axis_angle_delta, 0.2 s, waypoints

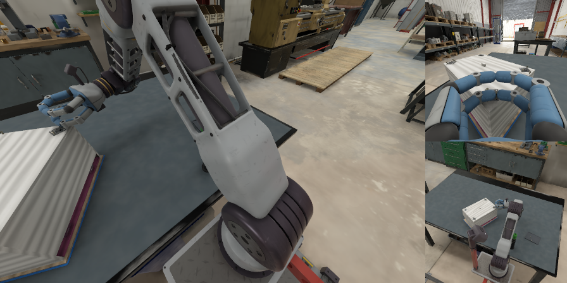R 838 269 196, -32 94 -11, 95 32 1, 0, tips 18 -7 130, 18 6 130, -18 9 131, -18 -9 131. Base. Camera 311 138 433, 53 -45 -72, -65 -76 0

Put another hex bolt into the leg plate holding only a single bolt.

position: 0.0 0.0 -0.5; thumb: 0.0 0.0 0.0; index: 0.0 -0.1 -0.1; middle: 0.0 -0.4 -0.2; ring: 0.0 0.4 -0.2
base: 0.0 0.0 0.0
